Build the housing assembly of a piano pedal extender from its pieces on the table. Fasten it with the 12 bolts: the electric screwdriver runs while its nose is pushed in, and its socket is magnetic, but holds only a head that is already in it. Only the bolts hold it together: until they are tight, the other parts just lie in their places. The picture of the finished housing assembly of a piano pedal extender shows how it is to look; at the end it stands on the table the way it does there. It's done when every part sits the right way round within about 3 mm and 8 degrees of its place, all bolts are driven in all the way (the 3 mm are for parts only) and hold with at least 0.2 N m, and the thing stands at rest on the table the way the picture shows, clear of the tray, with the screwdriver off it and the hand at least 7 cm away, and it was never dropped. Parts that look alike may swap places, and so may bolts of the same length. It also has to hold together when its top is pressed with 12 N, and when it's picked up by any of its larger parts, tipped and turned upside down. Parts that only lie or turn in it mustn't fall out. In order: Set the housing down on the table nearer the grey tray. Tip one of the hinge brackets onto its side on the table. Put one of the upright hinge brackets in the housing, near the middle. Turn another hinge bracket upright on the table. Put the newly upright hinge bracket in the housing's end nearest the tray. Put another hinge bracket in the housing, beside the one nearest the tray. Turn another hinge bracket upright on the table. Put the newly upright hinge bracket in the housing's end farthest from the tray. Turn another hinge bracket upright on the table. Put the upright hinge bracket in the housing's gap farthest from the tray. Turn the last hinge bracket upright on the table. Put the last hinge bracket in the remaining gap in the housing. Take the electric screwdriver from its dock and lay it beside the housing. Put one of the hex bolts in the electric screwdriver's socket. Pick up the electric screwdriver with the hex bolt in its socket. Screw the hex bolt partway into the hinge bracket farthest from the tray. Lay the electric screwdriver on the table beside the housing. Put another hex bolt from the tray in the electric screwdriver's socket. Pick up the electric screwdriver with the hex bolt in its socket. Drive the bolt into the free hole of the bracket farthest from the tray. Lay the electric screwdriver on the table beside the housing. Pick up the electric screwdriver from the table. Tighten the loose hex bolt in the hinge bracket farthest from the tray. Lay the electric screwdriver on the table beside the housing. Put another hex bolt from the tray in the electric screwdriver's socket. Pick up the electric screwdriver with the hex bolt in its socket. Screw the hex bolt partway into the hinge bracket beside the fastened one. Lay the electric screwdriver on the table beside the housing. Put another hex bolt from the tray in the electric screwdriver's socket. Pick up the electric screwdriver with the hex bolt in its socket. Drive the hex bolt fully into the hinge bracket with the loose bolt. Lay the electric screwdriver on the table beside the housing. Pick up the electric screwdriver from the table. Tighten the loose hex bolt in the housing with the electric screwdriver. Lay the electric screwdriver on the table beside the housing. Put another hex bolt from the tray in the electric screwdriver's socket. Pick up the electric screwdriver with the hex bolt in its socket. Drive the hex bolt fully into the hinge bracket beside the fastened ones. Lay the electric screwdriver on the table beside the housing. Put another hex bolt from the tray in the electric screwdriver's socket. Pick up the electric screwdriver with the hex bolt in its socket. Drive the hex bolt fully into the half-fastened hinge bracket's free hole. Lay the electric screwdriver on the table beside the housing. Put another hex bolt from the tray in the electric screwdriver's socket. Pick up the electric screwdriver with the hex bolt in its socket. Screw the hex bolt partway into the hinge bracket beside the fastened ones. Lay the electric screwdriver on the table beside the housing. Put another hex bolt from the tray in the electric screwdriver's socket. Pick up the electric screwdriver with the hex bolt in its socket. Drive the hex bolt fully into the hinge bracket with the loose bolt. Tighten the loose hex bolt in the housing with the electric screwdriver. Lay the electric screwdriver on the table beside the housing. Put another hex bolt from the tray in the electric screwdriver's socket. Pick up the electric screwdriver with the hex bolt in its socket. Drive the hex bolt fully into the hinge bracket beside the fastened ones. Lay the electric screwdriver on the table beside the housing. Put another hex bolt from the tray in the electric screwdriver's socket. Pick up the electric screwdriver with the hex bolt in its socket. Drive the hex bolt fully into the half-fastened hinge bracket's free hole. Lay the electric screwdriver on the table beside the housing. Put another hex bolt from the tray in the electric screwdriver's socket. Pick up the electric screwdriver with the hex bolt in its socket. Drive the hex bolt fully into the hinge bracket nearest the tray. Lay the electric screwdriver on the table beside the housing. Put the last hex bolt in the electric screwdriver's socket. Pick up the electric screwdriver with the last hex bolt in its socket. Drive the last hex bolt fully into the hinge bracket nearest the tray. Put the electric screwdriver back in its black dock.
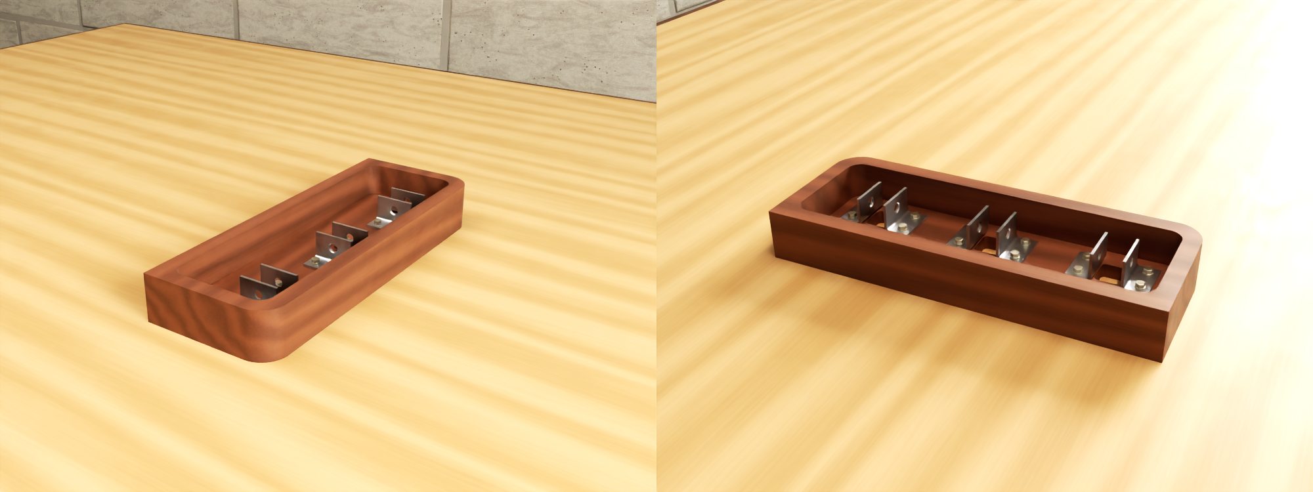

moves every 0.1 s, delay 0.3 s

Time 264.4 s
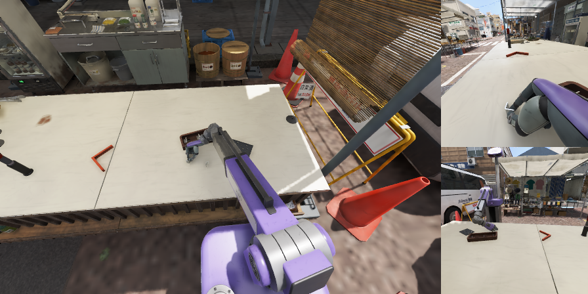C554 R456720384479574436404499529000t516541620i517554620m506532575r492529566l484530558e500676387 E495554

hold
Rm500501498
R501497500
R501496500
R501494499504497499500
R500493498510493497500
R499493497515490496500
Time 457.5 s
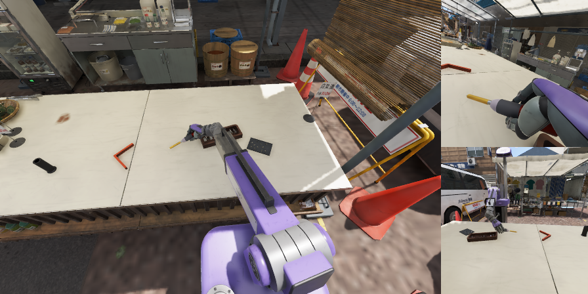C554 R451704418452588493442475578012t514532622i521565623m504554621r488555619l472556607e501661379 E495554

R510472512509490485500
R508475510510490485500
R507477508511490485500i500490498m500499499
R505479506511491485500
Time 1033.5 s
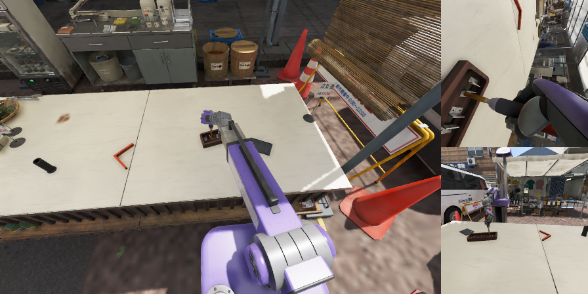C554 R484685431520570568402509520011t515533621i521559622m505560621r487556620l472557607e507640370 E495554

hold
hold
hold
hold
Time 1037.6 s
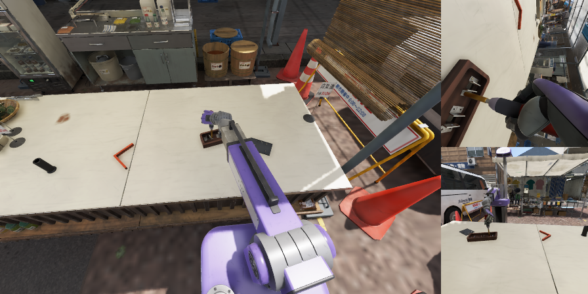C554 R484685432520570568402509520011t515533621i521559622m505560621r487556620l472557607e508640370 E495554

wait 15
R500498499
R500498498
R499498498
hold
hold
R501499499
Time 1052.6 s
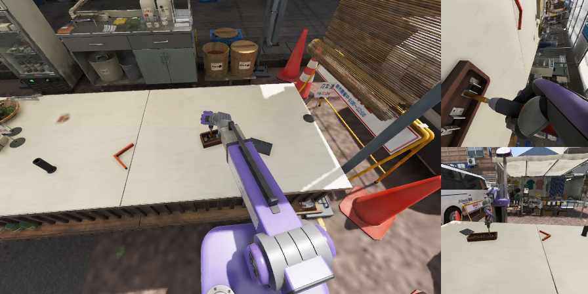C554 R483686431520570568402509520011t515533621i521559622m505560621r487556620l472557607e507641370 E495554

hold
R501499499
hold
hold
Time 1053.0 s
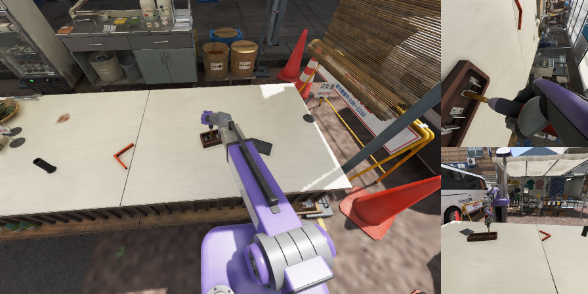C554 R484686432520570568402509520011t515533621i521559622m505560621r487556620l472557607e508640370 E495554

R501499499
hold
hold
hold
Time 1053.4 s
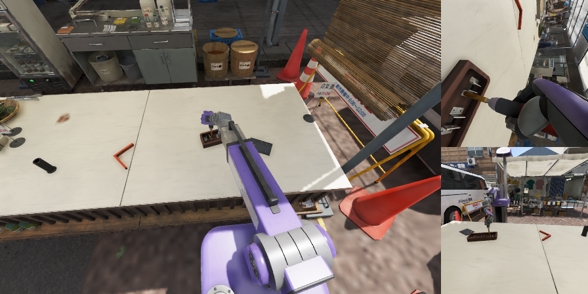C554 R484686432520570568402509520011t515533621i521559622m505560621r487556620l472557607e508641370 E495554

R501499499
hold
hold
hold
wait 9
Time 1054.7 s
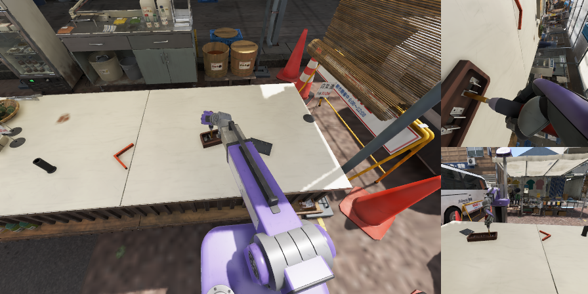C554 R484686432520570568402509520011t515533621i521559622m505560621r487556620l472557607e508641370 E495554

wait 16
R501498499
R501497499
hold
hold
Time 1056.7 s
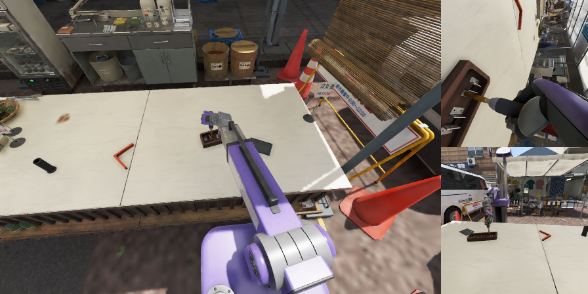C554 R484686432520570568402509520011t515533621i521559622m505560621r487556620l472557607e508641370 E495554

hold
hold
hold
hold
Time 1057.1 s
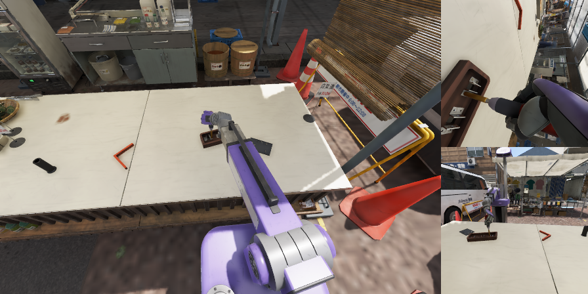C554 R484686432520570568402509520011t515533621i521559622m505560621r487556620l472557607e508641370 E495554

hold
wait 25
R500498499
hold
hold
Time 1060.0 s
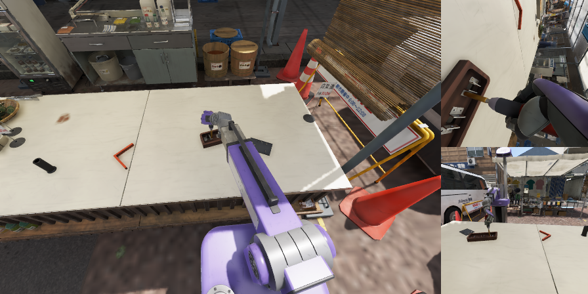C554 R484686432520570568402509520011t515533621i521559622m505560621r487556620l472557607e508641370 E495554

hold
hold
R501499499
hold
R501500499
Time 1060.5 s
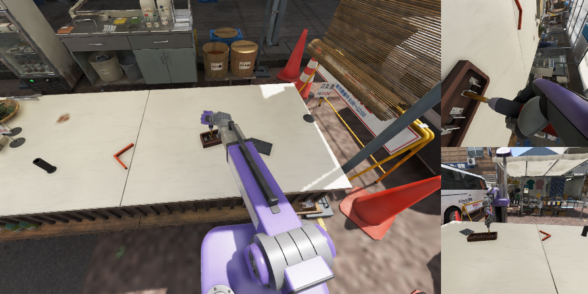C554 R484686432520570568402509520011t515533621i521559622m505560621r487556620l472557607e507640370 E495554

hold
hold
hold
hold
hold
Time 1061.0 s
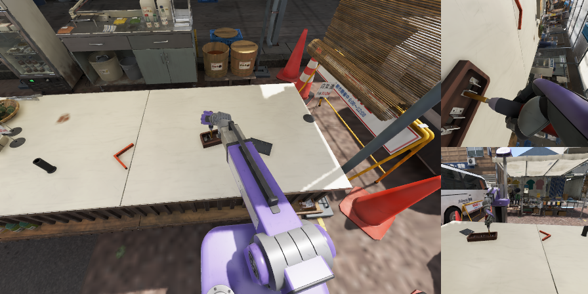C554 R484686432520570568402509520011t515533621i521559622m505560621r487556620l472557607e507641370 E495554

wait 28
R501498499
R501497499
hold
hold
hold
hold
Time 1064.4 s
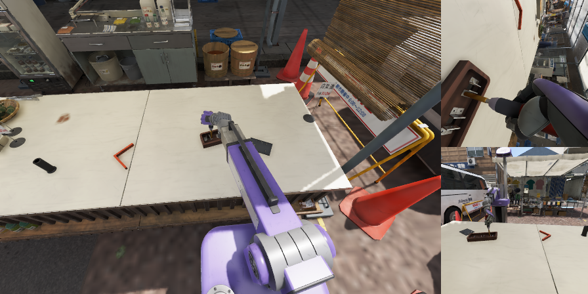C554 R484686432520570568402509520011t515533621i521559622m505560621r487556620l472557607e507641370 E495554

hold
R501499499
hold
hold
R501499499
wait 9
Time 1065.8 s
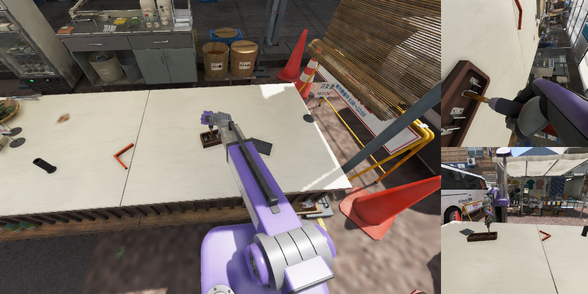C554 R484686432520570568402509520011t515533621i521559622m505560621r487556620l472557607e507641370 E495554

hold
hold
hold
hold
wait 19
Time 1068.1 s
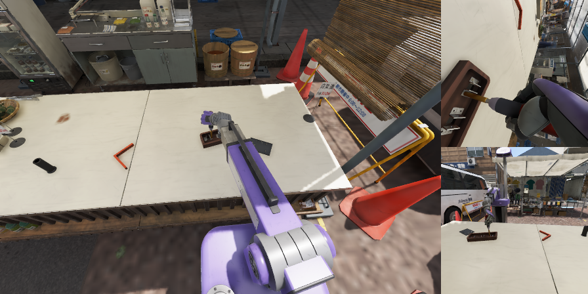C554 R484686432520570568402509520011t515533621i521559622m505560621r487556620l472557607e507641370 E495554

hold
hold
R501498500
R501497500
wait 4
R501499499
hold
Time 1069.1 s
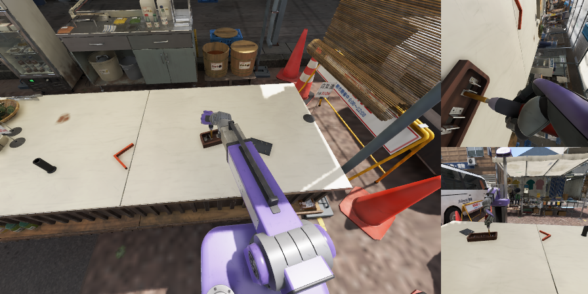C554 R484686432520570568402509520011t515533621i521559622m505560621r487556620l472557607e507641370 E495554

hold
R501499499
hold
R501499499
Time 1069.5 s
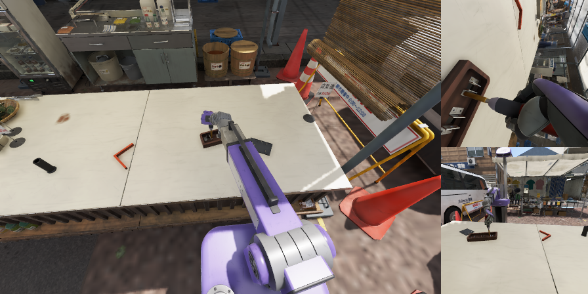C554 R484686432520570568402509520011t515533621i521559622m505560621r487556620l472557607e507641370 E495554

hold
hold
hold
hold
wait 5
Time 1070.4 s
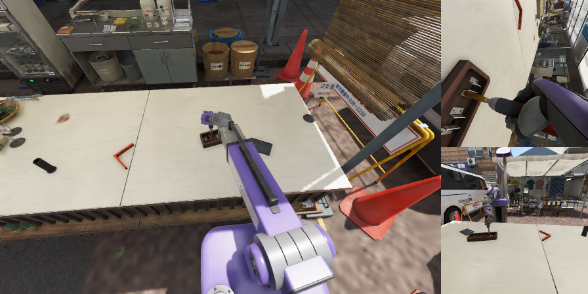C554 R484686432520570568402509520011t515533621i521559622m505560621r487556620l472557607e507641370 E495554

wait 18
Rt501512496i499490498m500499500
R501499499t503521491i499485496m500496499
R501500499t503526488i499482494m500495498
R502501499t504528487i499479493m500494498r500499500
R502502499r500498500l500498500
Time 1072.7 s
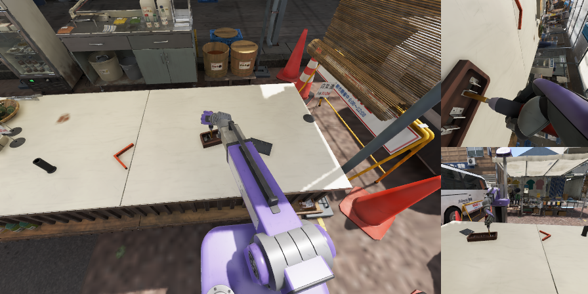C554 R484686432520570568402509520011t515533621i521559622m505559621r487556620l472557607e507641370 E495554

Rt504528487
R501503500i492483494
R502503500
hold
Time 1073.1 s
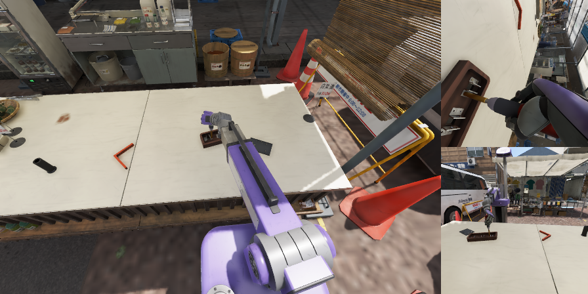C554 R484686432520570568402508520006t517534620i529557622m505553619r487555620l472556607e508641370 E495554

Ri495481493
R501502500
hold
R501502500
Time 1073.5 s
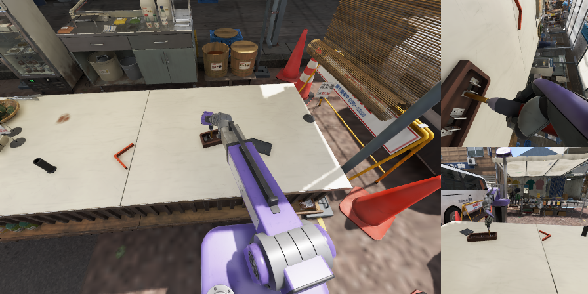C554 R484687432520570568402508520006t515535620i523559622m505553619r487554620l472555607e508642371 E495554

hold
R501502500i501480493
hold
hold
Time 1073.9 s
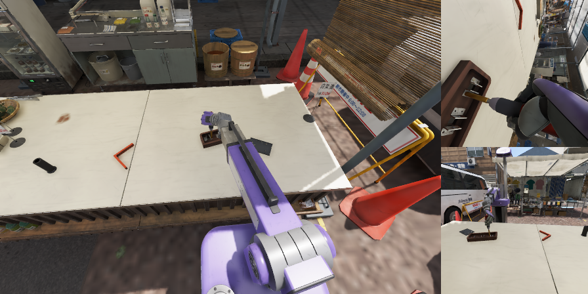C554 R484687432520570568402509520005t514535620i519559622m505553619r487554620l472555607e507642371 E495554

R501502499
R502503499i493482493
R502503499
hold
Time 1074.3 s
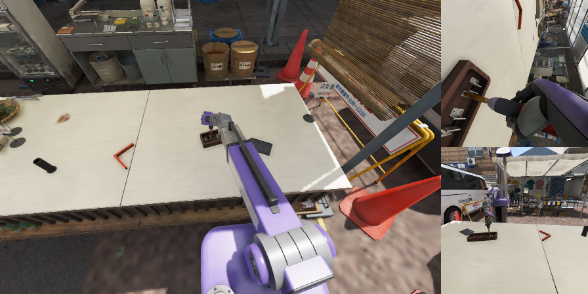C554 R483687432520570569402508520005t516535620i527558622m505553619r487554620l472555607e508642371 E495554

Ri497481493
hold
R500503500
hold
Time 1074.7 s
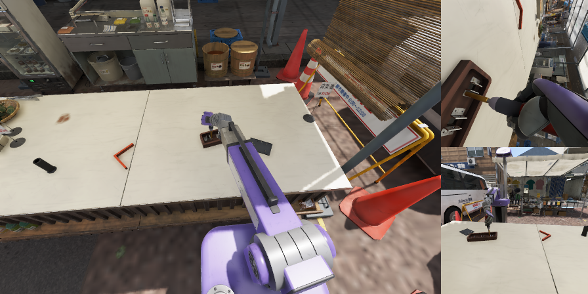C554 R484687432520570568402509520004t515536619i521558622m505553619r487554620l472555607e507642371 E495554

Ri500480493
hold
R501502499
R501503499
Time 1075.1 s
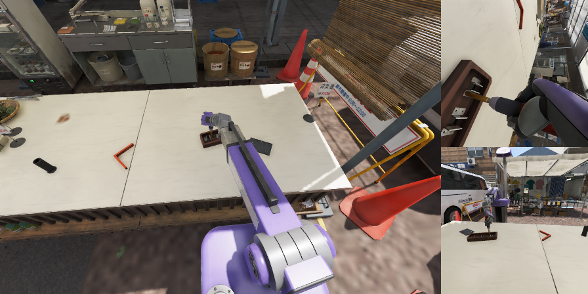C554 R484688432521570568402509520004t514537619i519558622m505553619r487554620l472555607e507642371 E495554

hold
hold
hold
hold
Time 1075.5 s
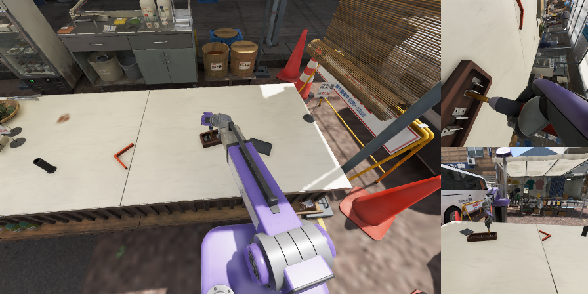C554 R484688432521570568402509520003t514537619i517557621m505552619r487554620l471555607e507642371 E495554

R500502500
hold
hold
hold
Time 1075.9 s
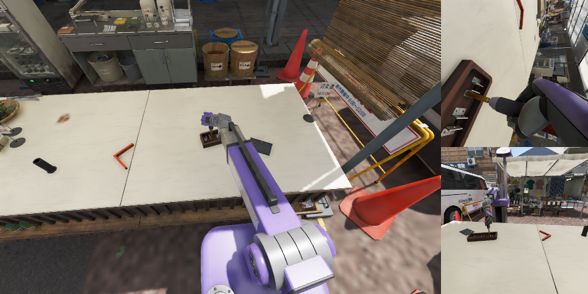C554 R484688432521570568402509520003t514537619i517557621m505552619r487554620l471555607e507643371 E495554

hold
Rt505525488
hold
hold
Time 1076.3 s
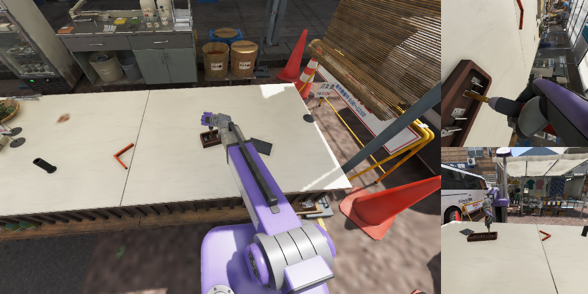C554 R484688432520570569402509520003t514537619i517557621m505552619r487554620l472555607e507643371 E495554

hold
hold
hold
hold
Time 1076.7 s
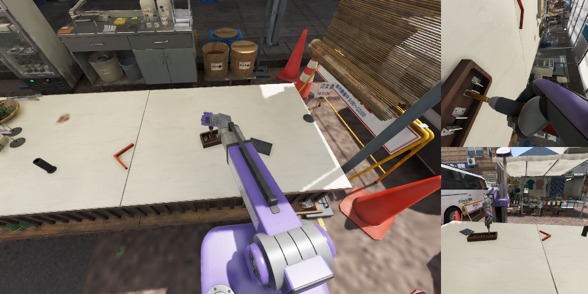C554 R484688432521570569402509520003t514537619i517557621m505552619r487554620l472555607e507643371 E495554

hold
hold
hold
hold
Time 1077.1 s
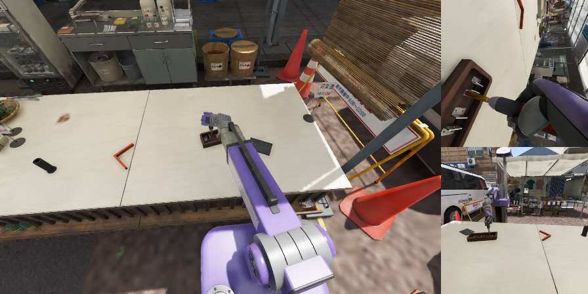C554 R484688432521570569402509520003t514537619i517557621m505552619r487554620l472555607e507643371 E495554

Rt504521491i503484495m500501501
R501500500t503517493i504486495m500502501
R501498500t503515494i503487496m500503501
R501497501t503513495i502488496
R501498502497500500500t502512496i500489497m500502501
R500499506494500500500
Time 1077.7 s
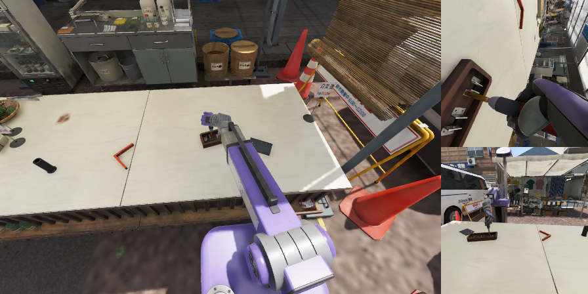C554 R484688432521569569402509520004t515536619i520558622m504554620r487554620l472555607e507643371 E495554

R500501511489500499500t501511497i499490497m500501501
R500502517485500499500
R500504520482500499500
R499505522481500499500t501511496
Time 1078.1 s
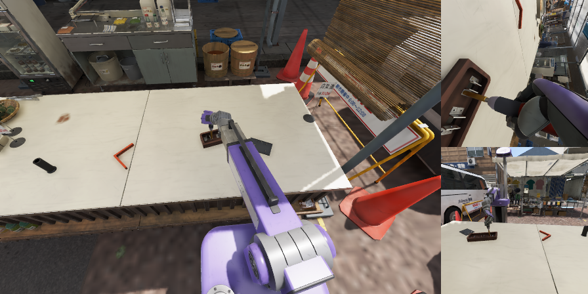C554 R484687434520572566402510520006t516535620i522557622m504556621r487554620l472555607e507641373 E495554

R499506521481500499500
R499506520482500499500
R500506516484500499500t501510497i500491497m500501500
R500505511488500499500
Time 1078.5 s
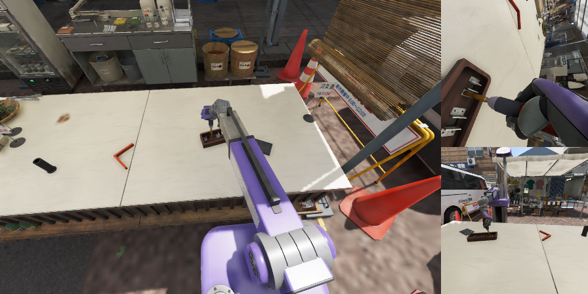C554 R483689441522585549403515517007t516535620i521557622m504556621r487554620l472555607e506638388 E495554

R501502506493500499500
R501498501
R501494499499500500500
R501489498
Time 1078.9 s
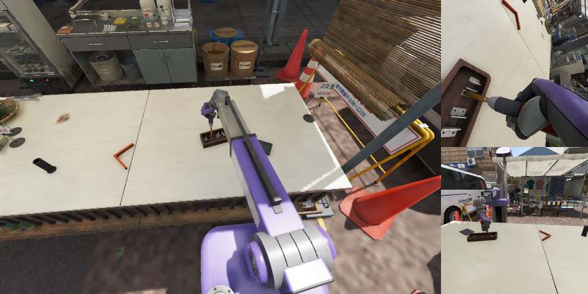C554 R483692446523592532403520513007t516535620i521557622m504557621r487554620l472555607e504636404 E495554

R501486499
R500483499
R497483498
R492483496
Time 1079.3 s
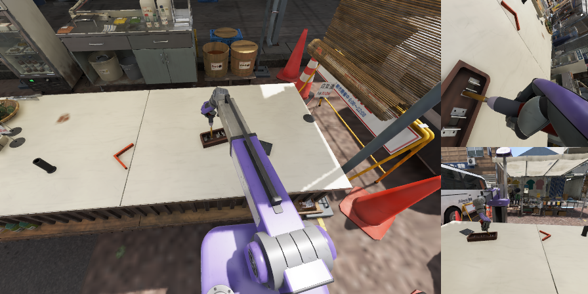C554 R483690446523592531403520513007t516535620i521557622m504557621r487554620l472555607e504635406 E495554

R490486495
hold
R498495498
hold
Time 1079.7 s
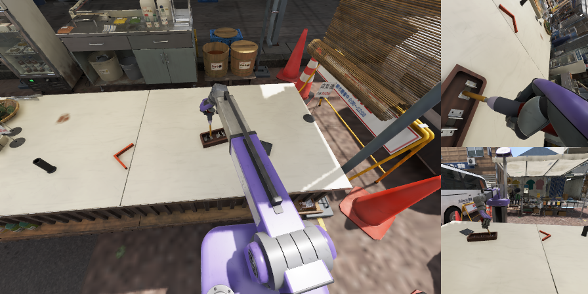C554 R481685446523592531403520513007t516535620i521557622m504557621r487554620l472555607e503630405 E495554

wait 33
R500496499499501501500
R497491499497503502500
R493486499495505503500
R488487498493509505500
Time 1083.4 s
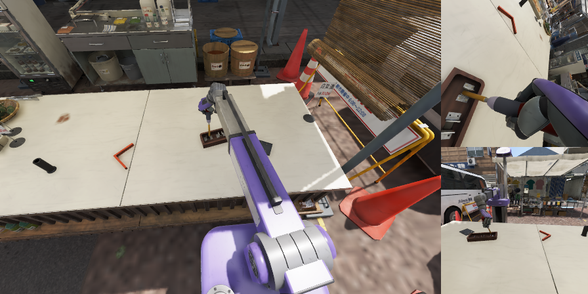C554 R479683445523592531403520513007t516535620i521557622m504557621r487554620l472555607e501628405 E495554

R485492497491511507500
R485498496490513509500
R488501496489514510500
R490503495490514511500
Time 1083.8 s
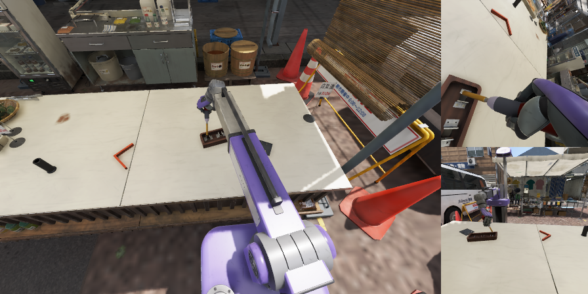C554 R477680445522595524403517518007t516535620i521557622m504557621r487554620l472555607e500626406 E495554

R491505494490514512500
R492508492491514512500
R494510491491514512500
R495511489492514512500
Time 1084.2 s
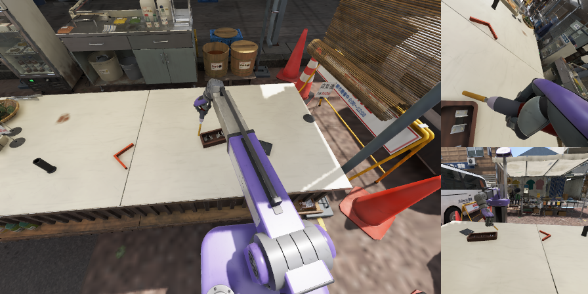C554 R471681443513599508406509534007t516535620i521557622m504557621r487554620l472555607e499627408 E495554

R494511487493514512500
R494512485493514513500
R494513484494514513500
R493515483494514514500
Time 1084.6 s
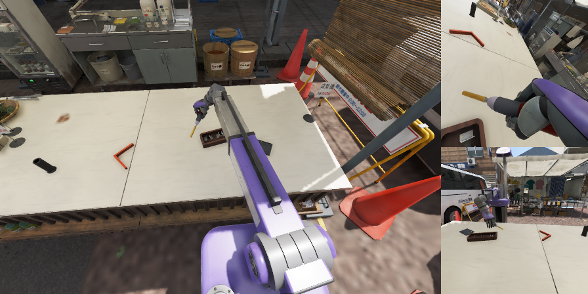C554 R468685440498600495413500550007t516535620i521557622m504557621r487554620l472555607e501633407 E495554

R491517480495514514500
R489519477496514514500
R486522475496514514500
R483525474497513514500
